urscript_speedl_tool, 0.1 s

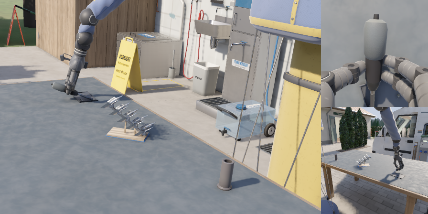R -398 596 1918, -26 96 -1, -15 -3 99, 25, tips 0 -25 176, 15 22 177, -15 22 177. Base. Camera 657, 3 32 95, 100 -8 0

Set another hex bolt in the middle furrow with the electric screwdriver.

speedl(in_tool([-0.012, 0.006, -0.010, -0.41, -0.01, -0.02]), a=5)
rq_move(239)
set_thumb([0.000, 0.000, 0.000])
set_index([0.000, 0.000, 0.000])
set_middle([0.000, 0.000, 0.000])
set_base([0.000, 0.000, 0.00])
